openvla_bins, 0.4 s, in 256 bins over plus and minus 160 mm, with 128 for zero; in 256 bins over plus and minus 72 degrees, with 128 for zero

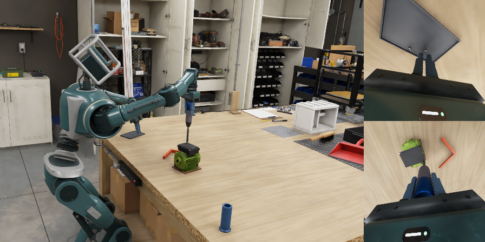R 40 -49 1935, -5 96 28, -59 -26 77, 35. L -298 70 2452, 18 96 22, 25 -26 93, 8. Base. Camera 795, 6 -96 -28

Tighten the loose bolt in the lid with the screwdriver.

128 128 128 124 183 144 0 128 128 128 128 128 128 21 128 128 128
